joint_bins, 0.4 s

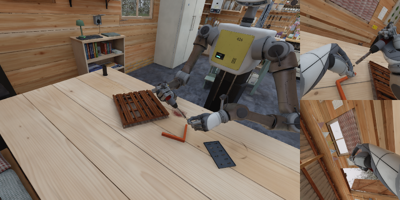R joints 32 -3 -12 72 162 -30 -15, 705 94 326, 4 56 83, 100 4 -7, 0, tips 25 84 119, 25 93 111, 6 51 83, -13 45 79. L joints 9 41 -31 117 10 -36 98, 625 186 138, 36 -76 -54, -92 -38 -8, 0, tips 19 -44 122, 20 -56 123, 7 -48 69, -11 -46 61. Torso joints 730. Base. Camera 1104 475 605, -50 -65 -57, -83 55 9

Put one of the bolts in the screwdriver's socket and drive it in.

128 128 128 128 128 128 128 1 128 128 128 128 128 128 128 128 128 128 128 128 128 126 129 126 128 131 128 0 129 126 127 129 130 127 128 128 127 128 127 127 128 128 128 128
